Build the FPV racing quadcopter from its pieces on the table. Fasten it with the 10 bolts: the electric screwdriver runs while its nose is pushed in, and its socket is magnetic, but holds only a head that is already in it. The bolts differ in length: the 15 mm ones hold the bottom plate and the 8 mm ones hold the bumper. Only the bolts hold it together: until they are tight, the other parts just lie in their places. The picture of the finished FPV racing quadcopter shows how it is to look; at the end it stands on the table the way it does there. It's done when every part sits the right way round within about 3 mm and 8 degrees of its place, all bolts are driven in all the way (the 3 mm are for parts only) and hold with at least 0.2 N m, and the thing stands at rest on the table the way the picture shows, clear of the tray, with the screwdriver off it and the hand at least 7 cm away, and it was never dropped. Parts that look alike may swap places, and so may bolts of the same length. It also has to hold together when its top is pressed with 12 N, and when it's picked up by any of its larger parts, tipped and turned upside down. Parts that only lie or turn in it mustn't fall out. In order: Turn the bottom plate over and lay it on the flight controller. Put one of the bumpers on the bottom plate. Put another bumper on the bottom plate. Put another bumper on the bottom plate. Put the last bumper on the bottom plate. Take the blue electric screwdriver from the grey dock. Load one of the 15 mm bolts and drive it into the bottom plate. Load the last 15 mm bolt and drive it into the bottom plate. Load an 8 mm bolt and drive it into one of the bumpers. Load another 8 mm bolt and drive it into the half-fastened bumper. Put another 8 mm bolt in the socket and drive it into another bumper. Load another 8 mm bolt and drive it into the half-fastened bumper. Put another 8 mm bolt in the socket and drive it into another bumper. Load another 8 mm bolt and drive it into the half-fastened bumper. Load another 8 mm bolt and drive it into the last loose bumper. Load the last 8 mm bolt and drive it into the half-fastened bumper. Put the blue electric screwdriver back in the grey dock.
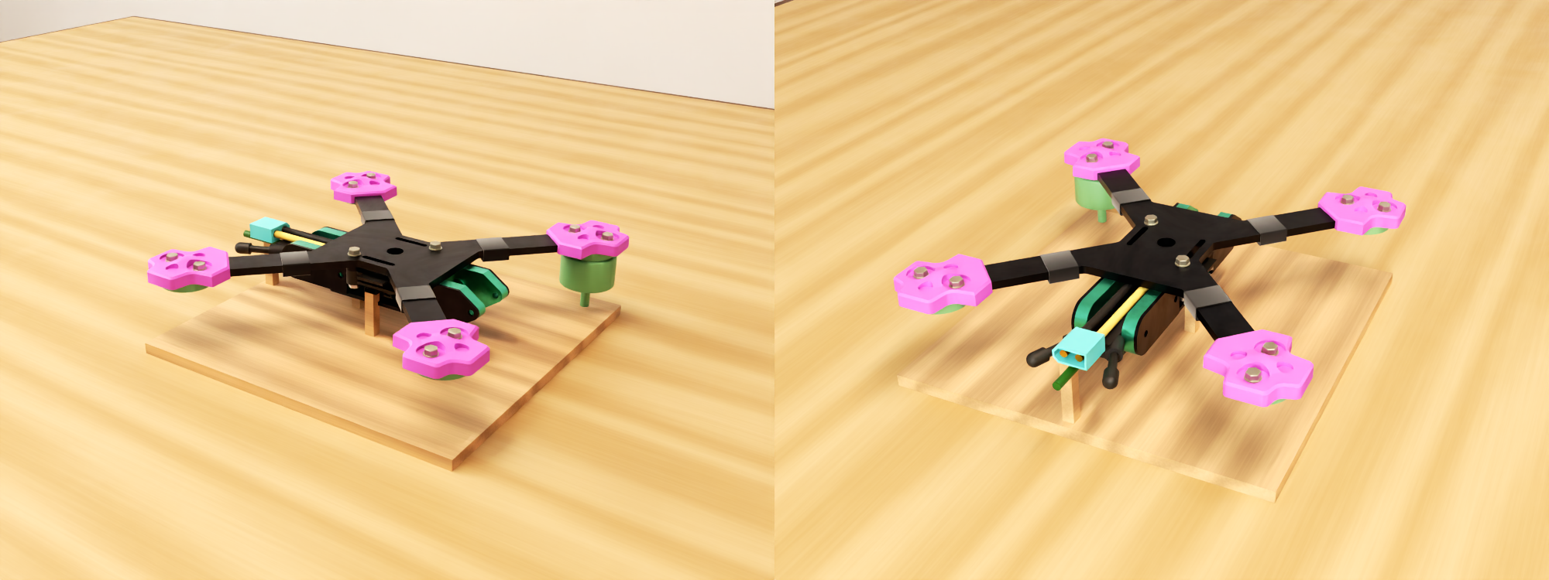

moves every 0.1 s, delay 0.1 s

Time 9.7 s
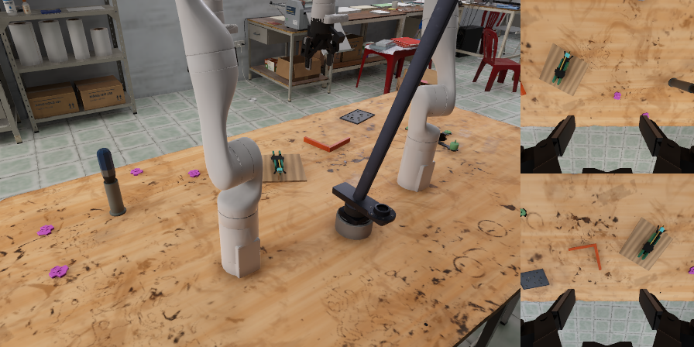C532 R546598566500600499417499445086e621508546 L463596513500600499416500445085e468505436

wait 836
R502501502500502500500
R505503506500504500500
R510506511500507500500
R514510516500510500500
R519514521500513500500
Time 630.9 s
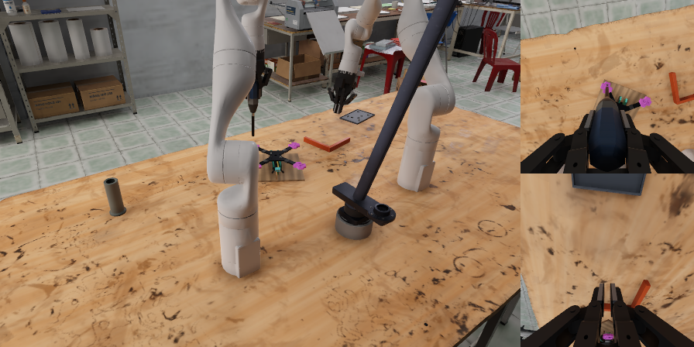C532 R578657618481596478573499432008e600528576 L490620558499600500592501540034e486522481

R523500526500530490500
R523500525500531491500
R522501525500531491500
R523502525500531491500
R522503524501529492500
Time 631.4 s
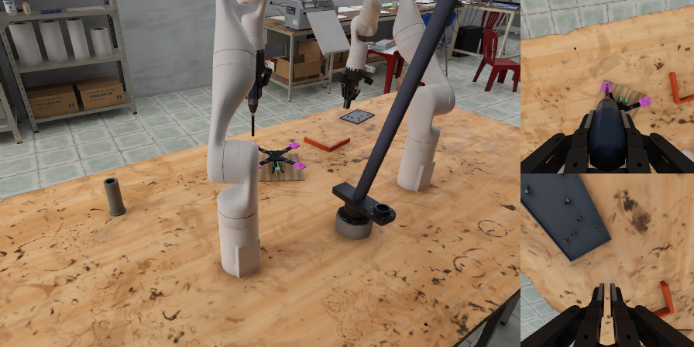C532 R590657632488598486523489403008e596532579 L490620558499600500592501540034e486522481

R521504522501529493500
R521505522502530494500
R522508522502531494500
R522510523503531494500
R521513521503530495500
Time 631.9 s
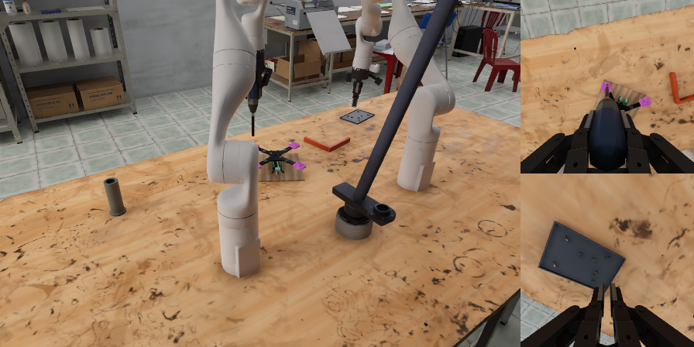C532 R601660644494600493466492406008e592538583 L490620558499600500592501540034e486522481

R519514519503526496500
R516514515503521496500
R511513512502516497500
R507511508502511498500
R504510505501506499500
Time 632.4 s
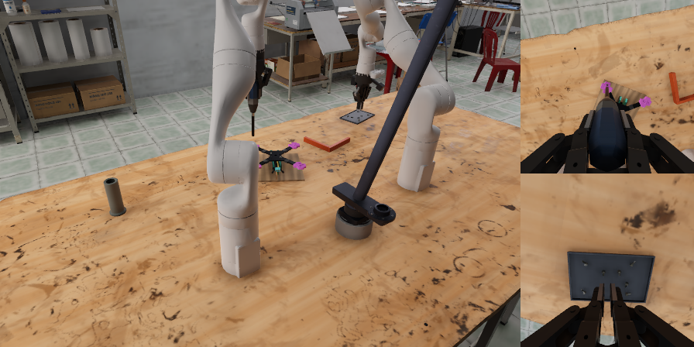C532 R610667653499600499431499427008e588546589 L490620558499600500592501540034e486522481

R502509502501503500500
R501507501
R501504500
R499502500
hold
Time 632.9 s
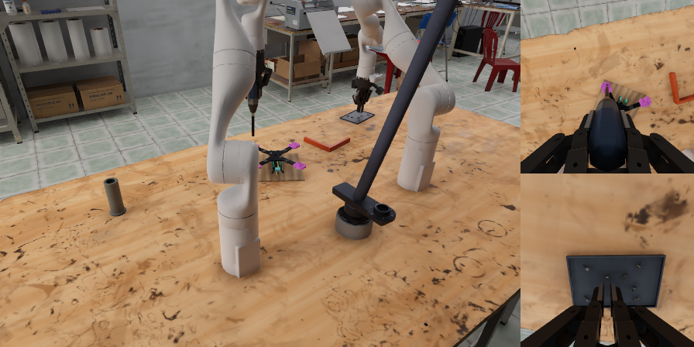C532 R610671654500600500428500430008e588548591 L490620558499600500592501540034e486522481

hold
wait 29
R500501500
R500503500
R500505499499499500500
R499507499
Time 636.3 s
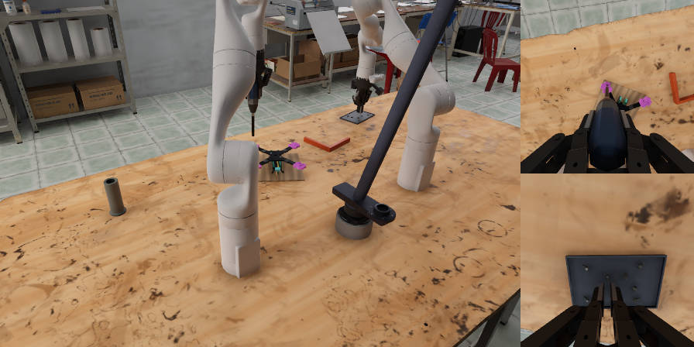C532 R610671654500600500428500430008e588549591 L490620558499600500592501540034e486522481

R499507500500499500500
R500507500
R500505500
R500503500
R500502500
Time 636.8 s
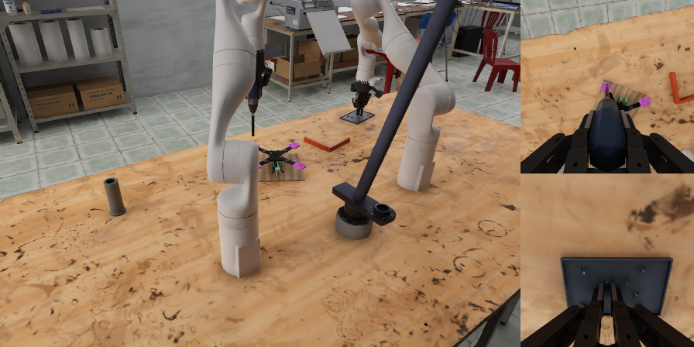C532 R610675654500600500429499429008e588551592 L490620558499600500592501540034e486522481

hold
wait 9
R500500500500500500492
hold
hold
hold
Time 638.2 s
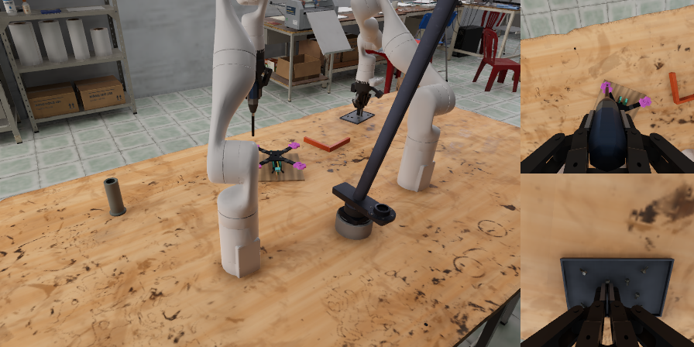C532 R610675654500600500429500429002e588551592 L490620558499600500592501540034e486522481

hold
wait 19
R500499500
R500496500
R499491500500499500500
R499487499500497500500 L500499499
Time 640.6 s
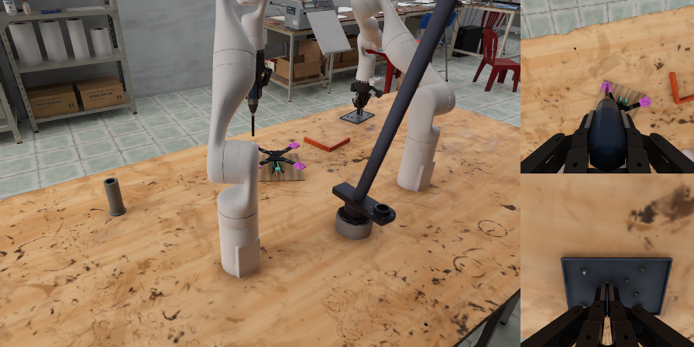C532 R610674654500600500429500429002e588550592 L490620558499600500592501540034e486522481

R497486496499494500500 L503497497501499499500
R495485494499491501500 L507495495502497497500
R492485492498485502500 L511493492504494495500
R491485488497480503500 L514492488505492494500
R489486486497476504500 L519489485507490492500
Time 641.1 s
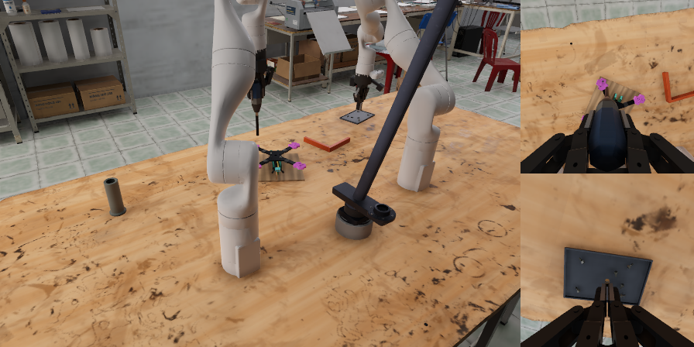C532 R607666651498600497444497417002e589545589 L493618555504600504589495545034e486519477

R487490483497473505500 L523486483507489490500
R486493482497470505500e515487494 L526484480508488489500
R486494481498469506500 L527483478508486487500
R485493482498470507500e518487494 L528484478508487487500
R486496482498471507500 L524486480507488488500
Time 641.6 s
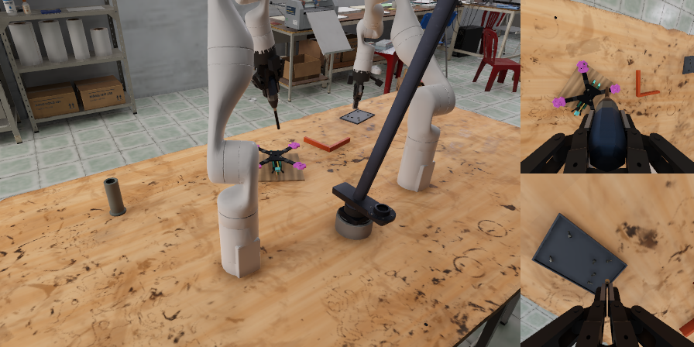C532 R600661641492599490495490401002e596538585 L507611545521596521573471561034e484509457

R486498482499471507500e518492497 L520487483505490489500
R486499481499471508500 L516489486504492491500
R486498482500471509500 L513492490503494493500
R485499482500471509500 L509495494502497495500
R484500482500471509500 L504496497501498497500
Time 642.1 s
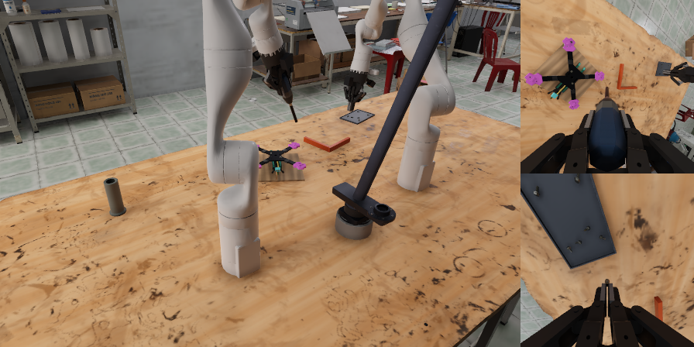C532 R593660631485597482548492413002e604534583 L516606538531589533557454568034e483504440

R485500482501471510500 L501497498
R486500481501472510500
R486500481502473510500
R485500482502473511500
R487500482502473512500
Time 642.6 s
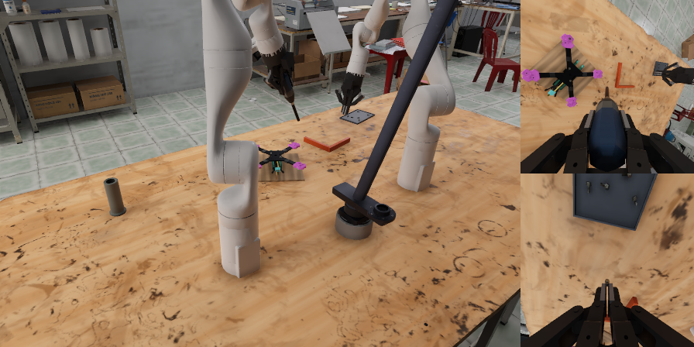C532 R585660621479595475586506450002e610532583 L517606537533588534555453569034e483504438

R486500482502472512500
R486500481503472512500
R485500481504472513500
R485500482504473514500
R485500481504473514500
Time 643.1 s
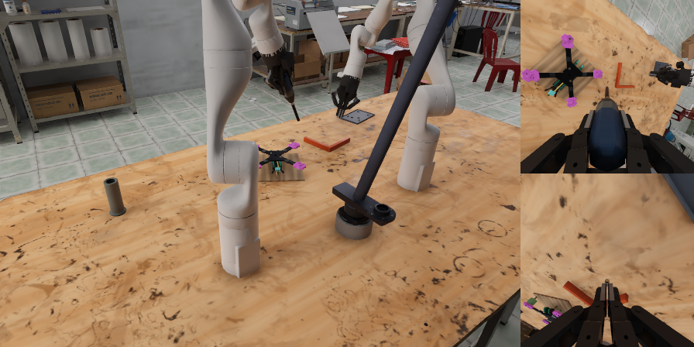C532 R578660611473591468596529500002e617532584 L517606537533588534555453569034e483504438

R486500481504474513500
R486499482505475514500
R486500481505474515500
R485500482505474516500
R484499481506474516500
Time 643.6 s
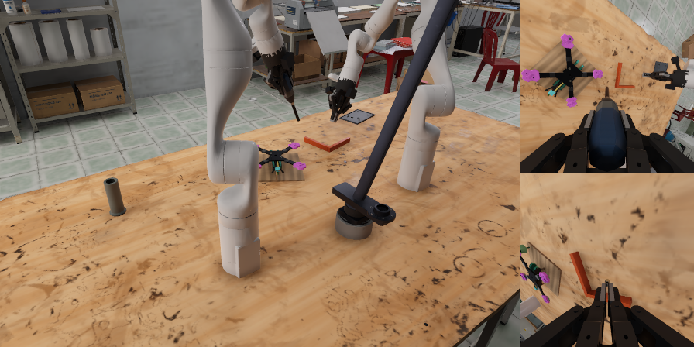C532 R570660601467586461574549546002e624534586 L517606537533588534555453569034e483504438

R484499481507474517500
R484500481507474518500
R484501481506474518500e518515511
R485499484507476517500
R485499484507477517500
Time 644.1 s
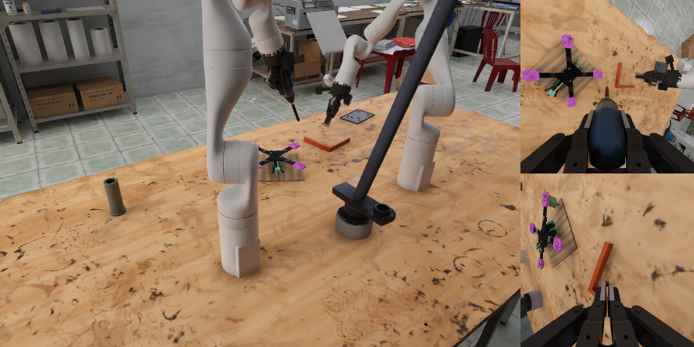C532 R561660591461580454525557578002e632539590 L517606537533588534555453569034e483504438

R483500483508477518500
R483501483508477519500
R484500482509477519500
R486501480509477520500
R486501480509478521500
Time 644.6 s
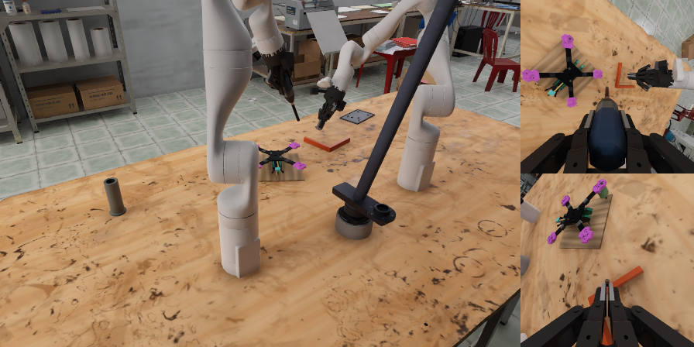C532 R553660582456573448471543585002e639548595 L517606537533588534555453569034e483504438

R486502480509478520500
R487501482509480519500
R489501483508483517500
R492501487507486515500
R492501487506488512500
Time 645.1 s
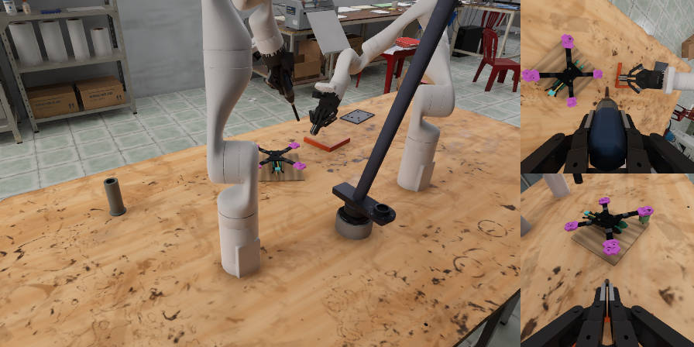C532 R546660572452566442431513571002e646560601 L517606537533588534555453569034e483504438

R495500491504492509500
R497500494503495505500
R499501498
R499501499500499501500
hold
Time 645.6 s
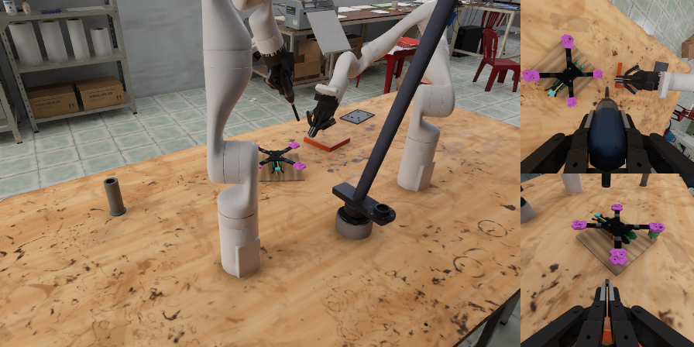C532 R545661568451564441423500564002e648566603 L517606537533588534555453569034e483504438

hold
R500499500
hold
hold
hold
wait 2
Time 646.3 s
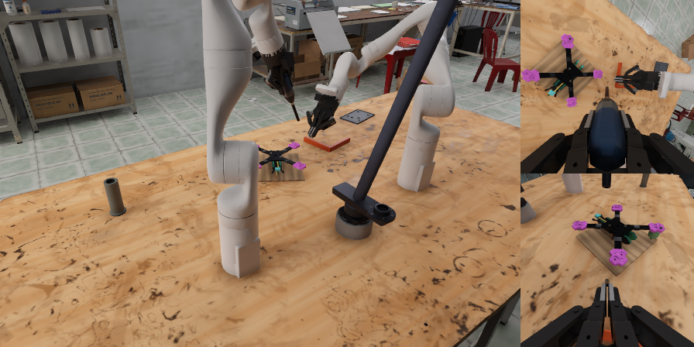C532 R545661569451564440423500563002e648566604 L517606537533588534555453569034e483504438

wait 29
R500500500501500500500 L501500501
R500500500501499501500 L503501503499498500500
R500500500502499502500 L507505506498496499500
R500500501503498503500 L510508509498493499500
R499500501504497505500 L512511513497491498500
R498500502505496506500 L516513517496489498500
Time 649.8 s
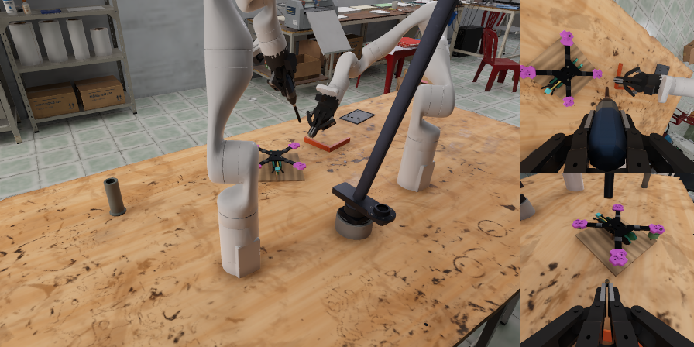C532 R544661569450564441422496562002e649566603 L519608539531589534551454573034e484504441

R498499502506496508500 L517517518495488498500
R498499502507495509500 L518518517496489498500
R498500501507495509500 L514517516497490498500
R498500500507495508500 L512515514497492498500
R498500500506496507500 L510512510498494499500
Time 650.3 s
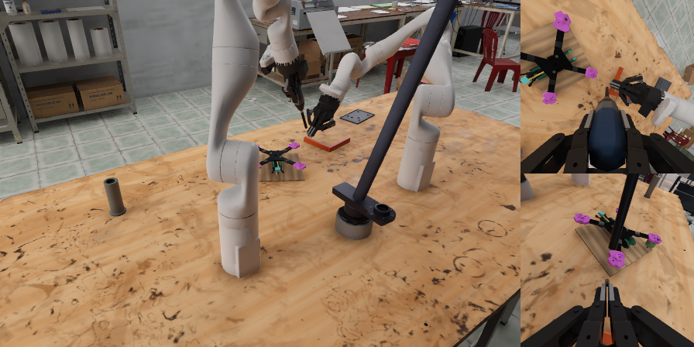C532 R543661569446563444419478554002e654571604 L528617549528590533533459585034e490508454

R499500500504497505500 L506510506
R499500500503498504500 L504506504500499500500
R500500500502499502500 L501504502
R500500500501499501500 L501502500
hold
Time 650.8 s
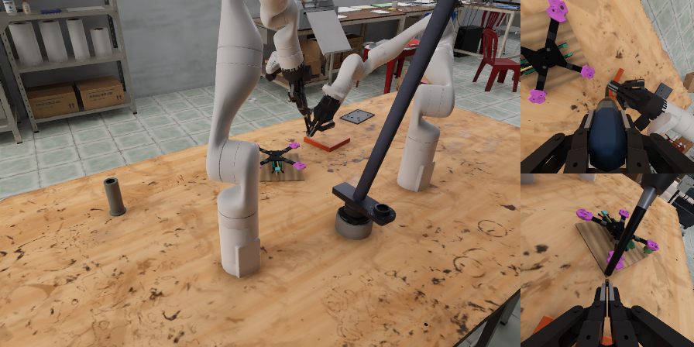C532 R543661569443562446418467547002e657574604 L531622552527591532528461588034e493511460

R500499500
hold
hold
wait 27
R500500499
R500499498
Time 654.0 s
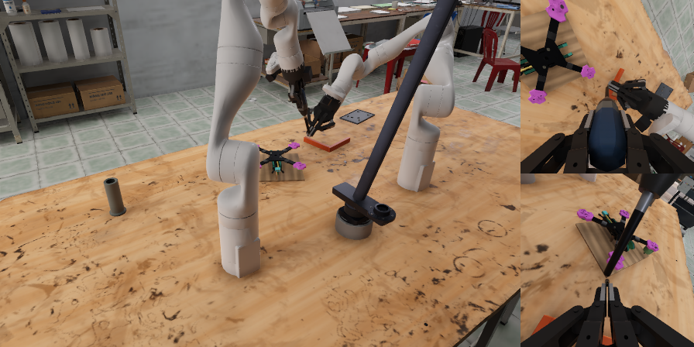C532 R543660569443562446418466547002e657574604 L531623552527591532528461588034e493511460

R501497497
R501496496
R501496497
R500496497
R499497499
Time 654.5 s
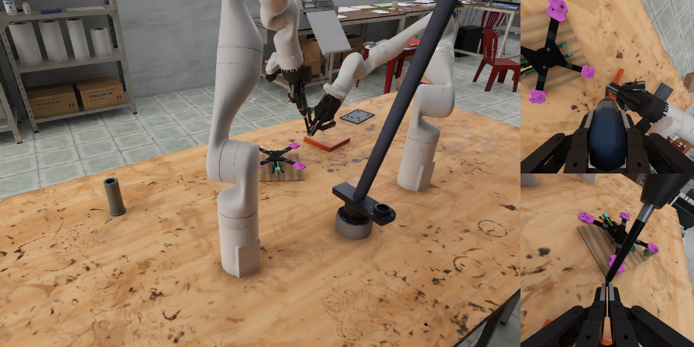C532 R543659568443562446418466547002e657572603 L531623552527591532528461588034e493511460

hold
R498499500
hold
R499499501498502498500
R500499501496504495500
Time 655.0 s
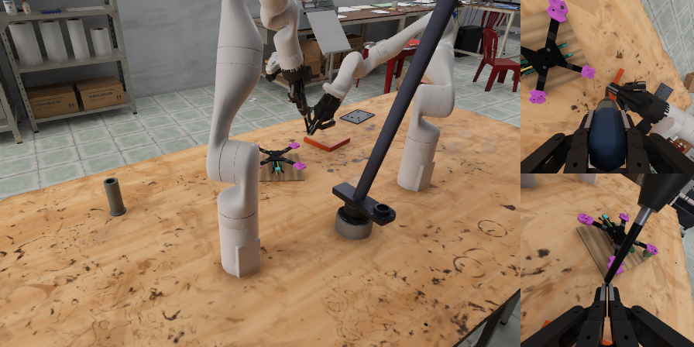C532 R543658568443562446418467547002e657572603 L531623552526591532528461588034e493511460

R500499500494504493500
R500500499494504492500
R501500500493506491500 L501500500
R501500499492506490500
R501500499492505491500
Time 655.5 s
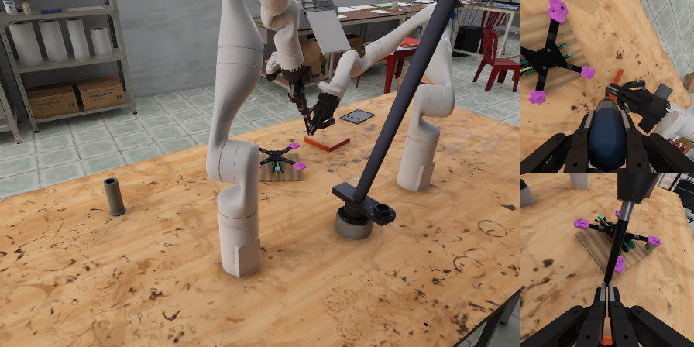C532 R543658568448564443419485557002e652567603 L531623552526591532528461588034e493510460

R500499499493505492500
R501499499495504494500
R501499499498502497500
R501499499499501499500
hold
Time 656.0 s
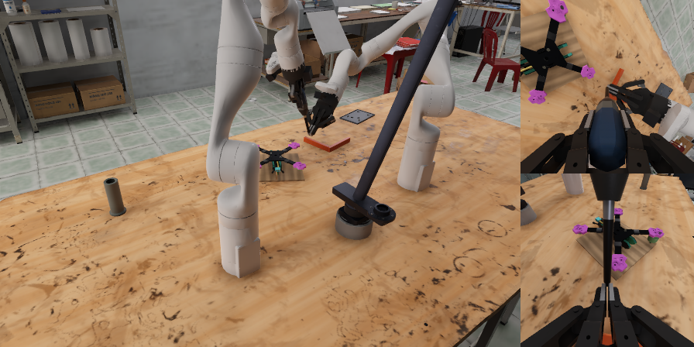C532 R544658567451564441422499563002e648564603 L531622552526591532528461588034e493511460

hold
hold
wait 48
R499500500500500500514
R499500500500500500503
R500500500
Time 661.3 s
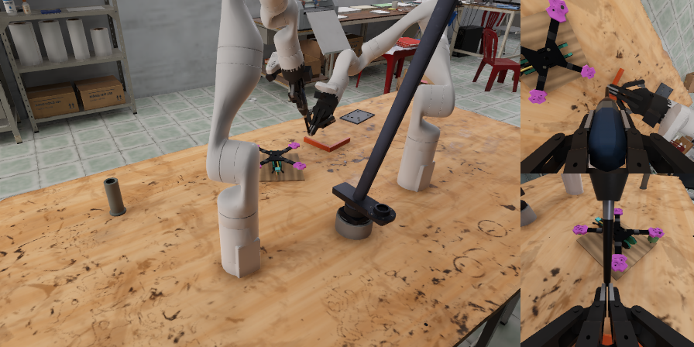C532 R543658567451564441423499563012e648564603 L531623552526591532528461588034e493511460

R501500501 L499498500
R502499502 L498497500
R502497502 L495497500499500500500
R501496502 L489496500498500502500
R497496500 L481496501496500504500
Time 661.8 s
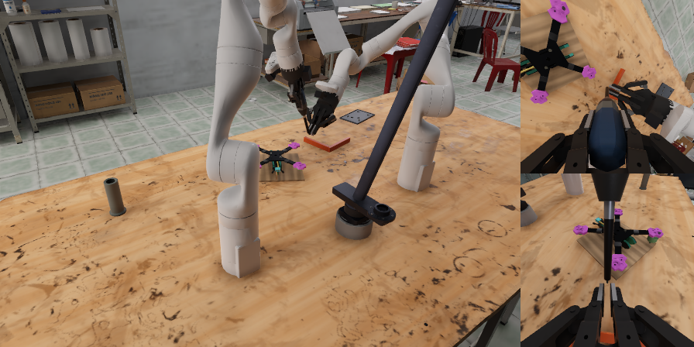C532 R544657567451564441423499563008e648564602 L530622552526591531528462588034e493511460

R492496498 L474496501494500505500
R486497494 L464497501492500506500
R481497490 L457497501491500508500
R475498484 L454499501490500509500
R469499481 L452499501489500510500
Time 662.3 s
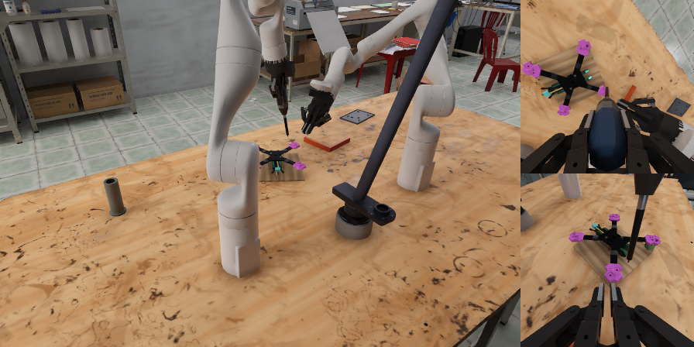C532 R537655564451564441423499563008e644562603 L512621552515597518532478592034e492512464

R468500480 L456501502489500509500
R468500481 L463503503491499507500
R468500481 L471505503493500506500
R468500479 L477506502495500505500
R472502481 L486506501497500503500
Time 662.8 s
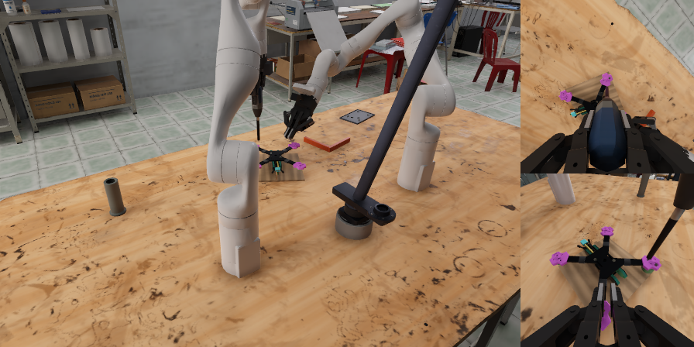C532 R520655554451564441422500563008e627562605 L492622553502600502533498594034e490518475

R475504483 L494506501
R480506486 L499503501
R485506488 L500502500
R491506492
R494506494
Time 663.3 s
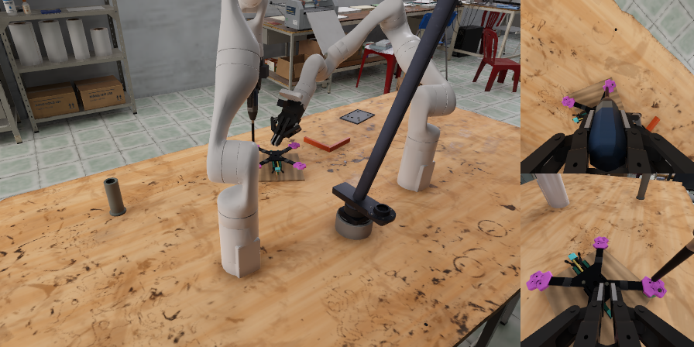C532 R509658545451564441423500563008e613563606 L490625553500600500533500594034e490520478

R497505496
R498503498
hold
R500500499
hold
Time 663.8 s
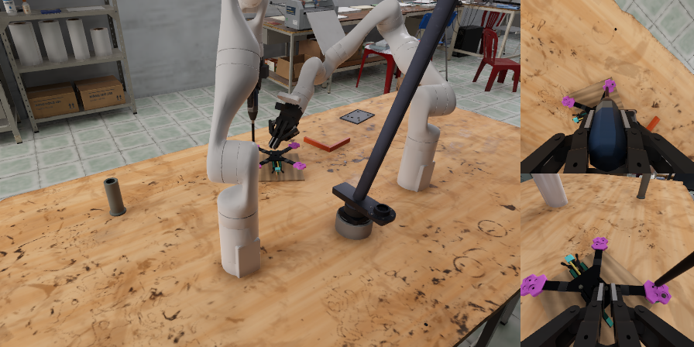C532 R508660544451564441423499563008e611565606 L490625553500600500533500594034e490520478

hold
R500500501
hold
hold
hold
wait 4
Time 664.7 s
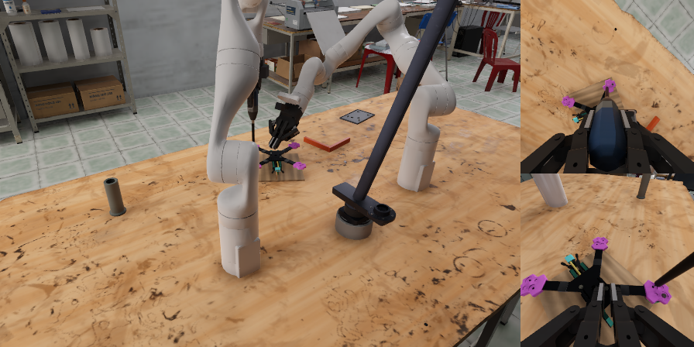C532 R508660544451564441423499563008e611565606 L490624553500600500533500594034e490520478

hold
hold
hold
hold
hold
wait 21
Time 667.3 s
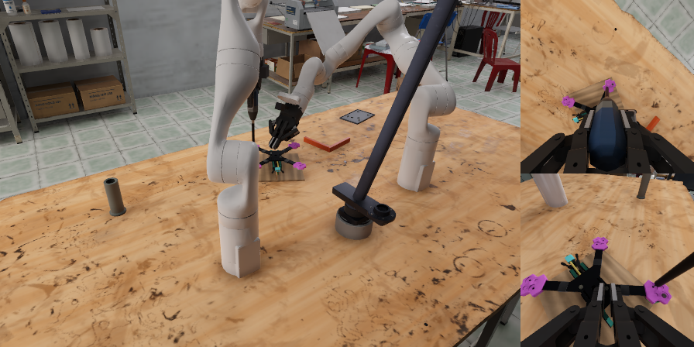C532 R508660544451564441423499563008e611565606 L490624553500600500533500594034e490520478

hold
hold
hold
hold
hold
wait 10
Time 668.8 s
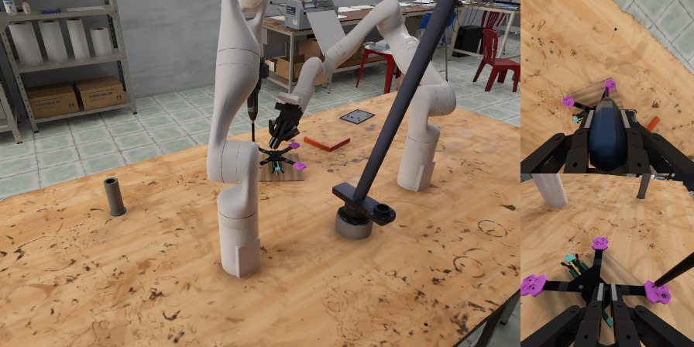C532 R508660544451564441423499563008e611565606 L490624553500600500533500594034e490520478

hold
hold
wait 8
L500500500
R500501499
R500503499 L500501500
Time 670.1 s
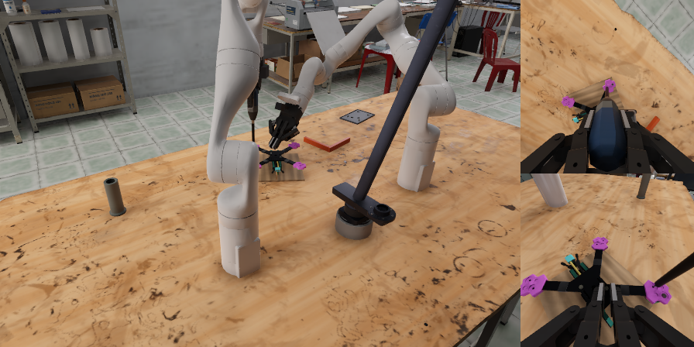C532 R508660544451564441423499563008e611565606 L490625553500600500533500594034e490520478

R500504499 L499502500
R500505500 L499502500
R500505501 L499501500500500499500
R500505501 L499500501
R499503501
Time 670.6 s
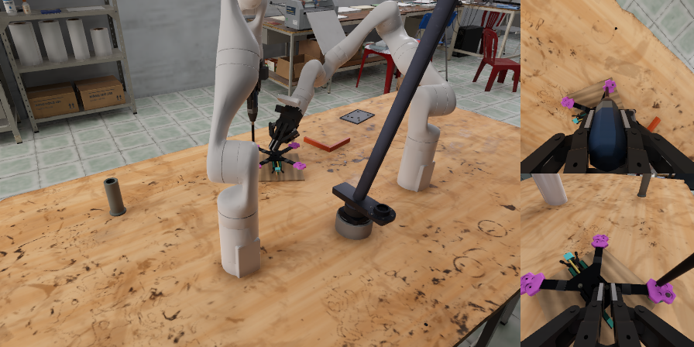C532 R508662544451564441423499563008e610566607 L489626553501600500534500594034e490520478

R499502500
hold
hold
R499503500500500500500
hold
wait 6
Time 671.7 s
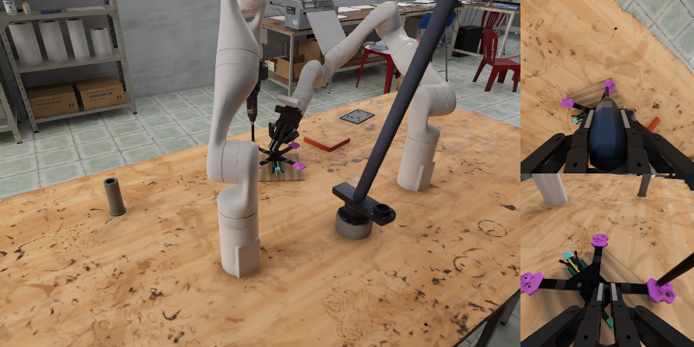C532 R508662544451564440422500563009e610567607 L489626553501600500533500594034e490520479

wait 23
L500500500
hold
L500501500
hold
L500501500
hold
L500500501
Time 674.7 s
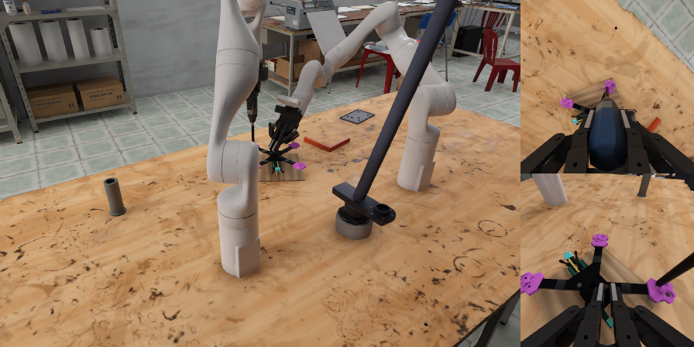C532 R508662544451564440422500563009e610567607 L489627553501600500533500594034e490521479

L500500501
L500501500
L500500500
hold
hold
